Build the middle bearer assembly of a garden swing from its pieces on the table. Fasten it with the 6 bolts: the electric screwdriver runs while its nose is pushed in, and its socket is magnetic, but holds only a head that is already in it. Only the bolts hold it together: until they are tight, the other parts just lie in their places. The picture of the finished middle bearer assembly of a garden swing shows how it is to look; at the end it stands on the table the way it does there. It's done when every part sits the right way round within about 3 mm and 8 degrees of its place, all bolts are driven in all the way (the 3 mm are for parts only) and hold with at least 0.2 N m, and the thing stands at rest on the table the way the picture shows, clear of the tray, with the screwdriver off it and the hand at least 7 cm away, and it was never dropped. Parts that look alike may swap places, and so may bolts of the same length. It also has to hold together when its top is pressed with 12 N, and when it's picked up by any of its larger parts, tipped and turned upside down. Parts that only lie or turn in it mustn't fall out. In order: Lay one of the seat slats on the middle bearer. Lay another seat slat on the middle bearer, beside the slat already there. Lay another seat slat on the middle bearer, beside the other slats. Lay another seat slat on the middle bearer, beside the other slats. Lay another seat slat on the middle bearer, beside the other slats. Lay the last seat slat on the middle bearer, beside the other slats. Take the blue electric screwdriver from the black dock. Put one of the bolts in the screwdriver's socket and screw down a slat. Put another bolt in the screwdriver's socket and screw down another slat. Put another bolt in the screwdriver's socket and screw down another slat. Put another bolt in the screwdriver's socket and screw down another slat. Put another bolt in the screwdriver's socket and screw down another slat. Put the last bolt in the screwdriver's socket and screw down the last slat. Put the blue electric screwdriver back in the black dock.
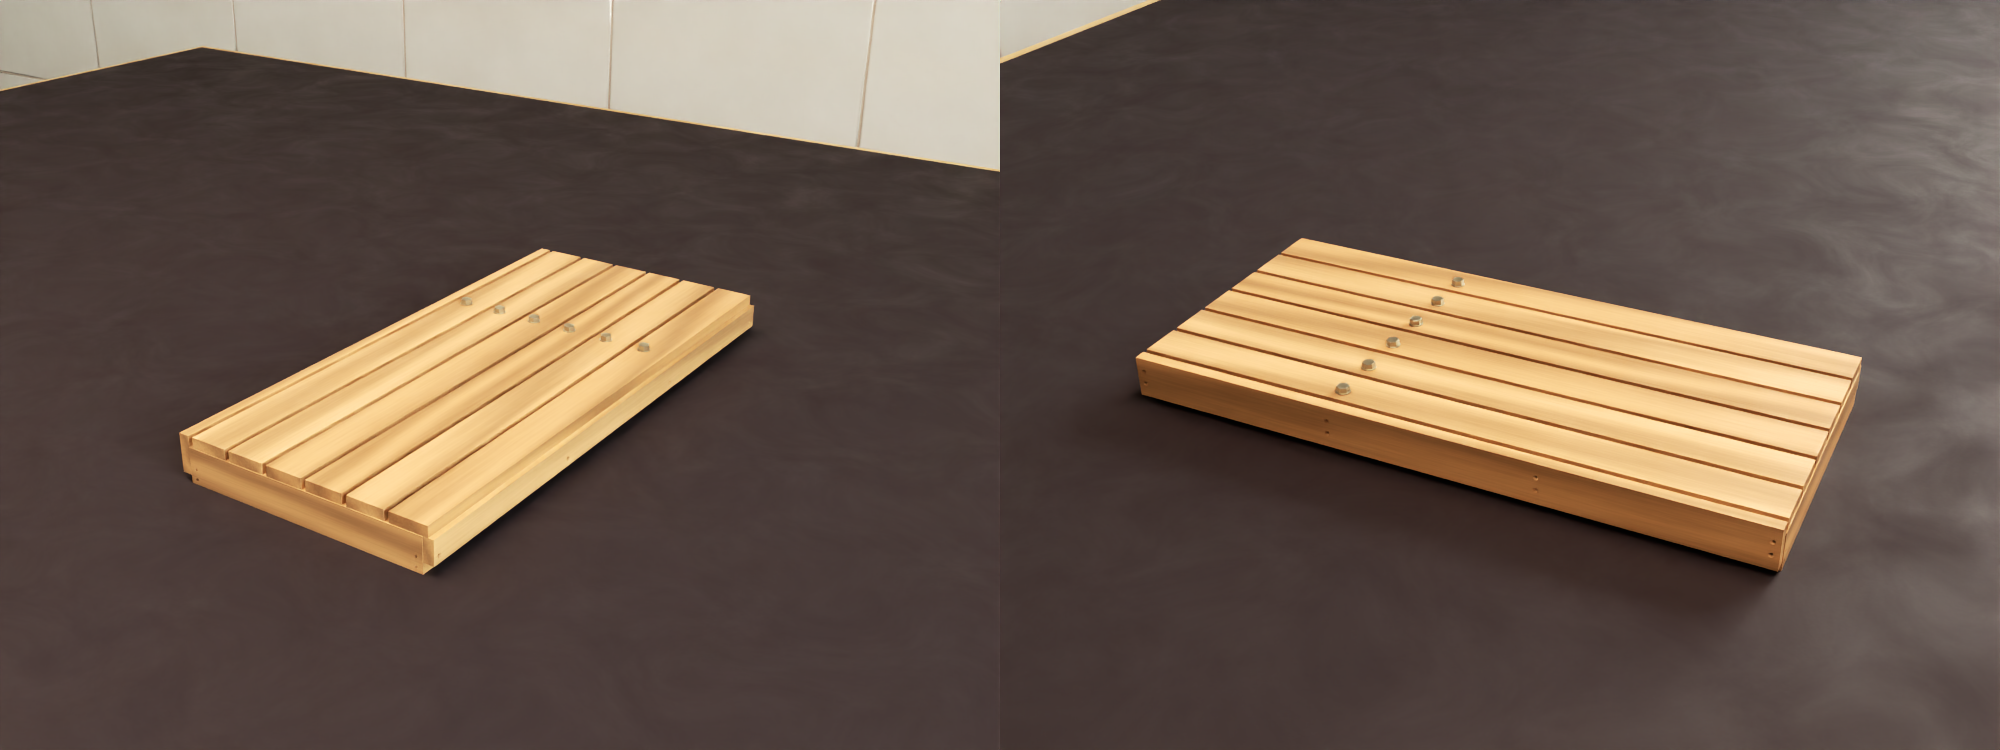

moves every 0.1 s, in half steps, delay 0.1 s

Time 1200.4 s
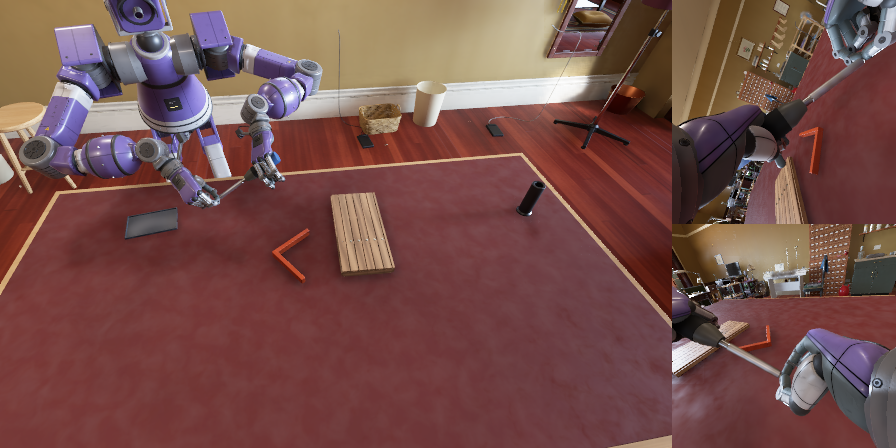C547 R415676437564574520532498405000t518541606i519554607m507545562r490543556e301647447 L457662445549581467513531594000t519432615i522426625m505458621r487439621e475633549

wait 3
Lm500506497
R500500502504498502500
R500500500510494503500
R502500498516488505500 Lm500506496
R502498498523486506500
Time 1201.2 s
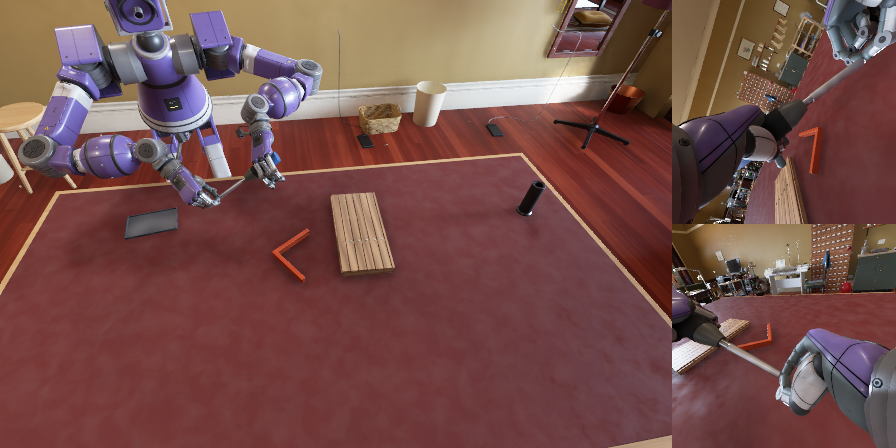C547 R415676437563574524534501406000t518541606i519554607m507545562r490543556e301645446 L457662445549581467513531594000t519432615i522426625m505458621r487439621e475633549

R500496496525484506500e505464486
R502498496525484506500 Lm500504498
R502498496525484508500
R500500498527482508500
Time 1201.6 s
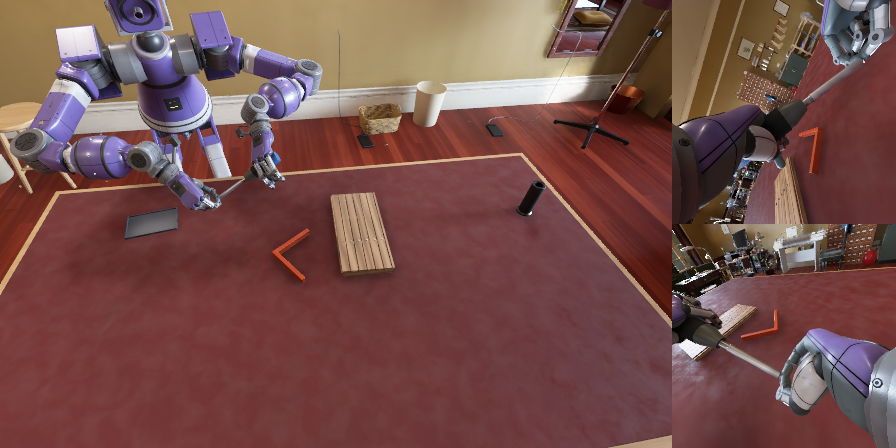C547 R415676437555571544544520413000t518541606i519553607m507545562r490543556e302639443 L457662445549581467513531594000t519432615i522426625m505459620r487439621e475633549

R502500500523484506500 Lm500505498
R502500500518488505500t501506497i501496499
R500500500512492503500
R500502502
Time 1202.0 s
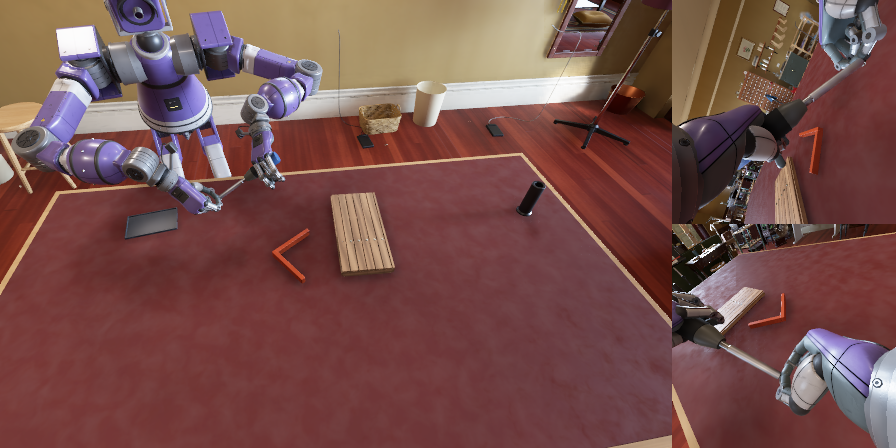C547 R415675437546564561552536423000t518542606i519552606m507545562r490543556e305637442 L457663445549581467513531594000t519432615i522426625m505458621r487439621e475633549

R500502502
Rt500505497i500495498
hold
hold
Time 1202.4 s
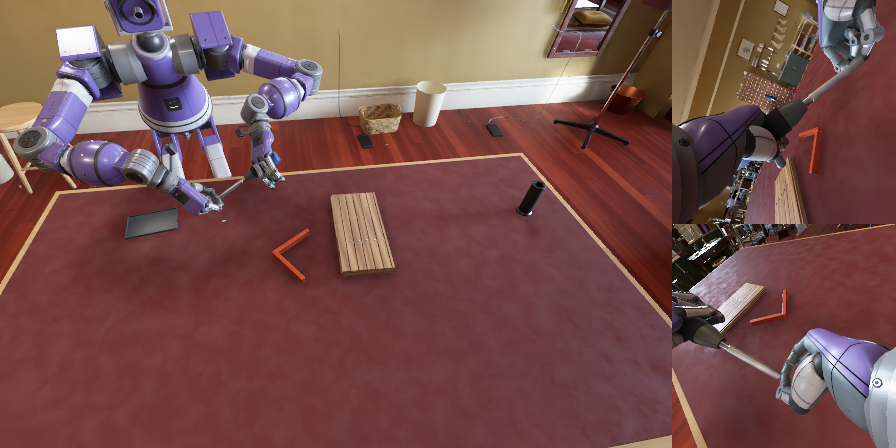C547 R415675438545563563553538425000t518542606i520552607m507545562r490543556e306637442 L457663445549581467513531594000t519432615i522426625m505458621r487439621e475633549

Rt501506497
Rt501505497i501496498m500500501r500500501
Rt500500498i500500499m500500502r500499504
Rt500495500i499505501m500499507r500500507
Rt500493500i499507501m500498507r500498509
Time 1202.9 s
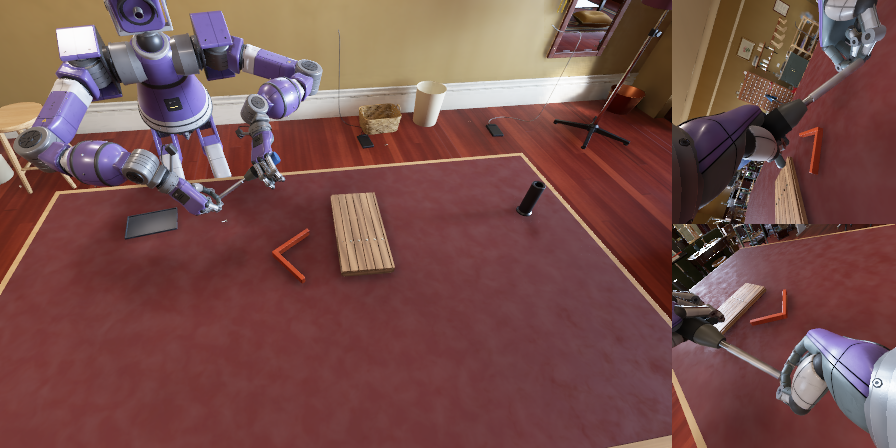C547 R415675438545563563553538424000t518541606i519552607m507545564r490542559e306637442 L457662445549581467513531594000t519432615i522426625m505458621r487439621e475633549

Rm499499509
hold
Rm500500502
Rm500501501
